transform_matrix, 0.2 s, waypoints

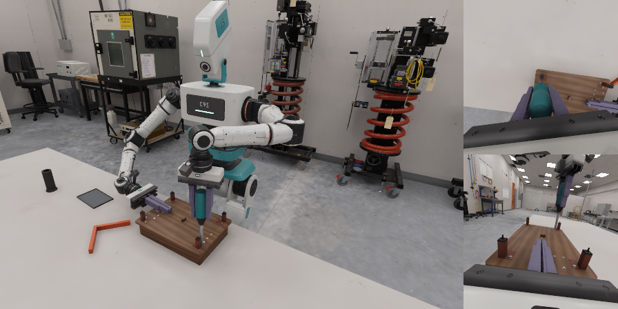R 454 32 78, 2 99 -11, 100 -2 1, 2. L 531 247 189, 1 0 -100, 26 -97 0, 37. Base. Camera 1070 628 687, -81 -42 -40, -48 88 4
right matrix: -0.004 1.000 0.020 0.454 0.109 -0.020 0.994 0.032 0.994 0.006 -0.109 0.078; gripper: 0.002
left matrix: 0.966 0.258 0.008 0.531 0.258 -0.966 -0.002 0.247 0.007 0.004 -1.000 0.189; gripper: 0.037
base: 0.000 0.000 0.000

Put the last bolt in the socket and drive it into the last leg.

right matrix: 0.003 1.000 0.024 0.454 0.140 -0.024 0.990 0.031 0.990 0.000 -0.140 0.066; gripper: 0.003
left matrix: 0.966 0.257 0.002 0.523 0.257 -0.966 -0.001 0.245 0.002 0.001 -1.000 0.211; gripper: 0.000
